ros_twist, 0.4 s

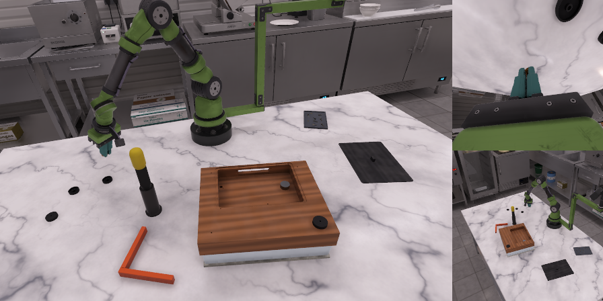R 73 -401 53, -28 -29 -92, 72 -70 0, 7. Camera 941 -127 592, -80 16 -58, 23 97 -5

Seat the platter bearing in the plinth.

twist: {linear: {x: 0.121, y: 0.115, z: 0.071}, angular: {x: 0.50, y: -0.48, z: 0.00}}
gripper: {position: 0.006}
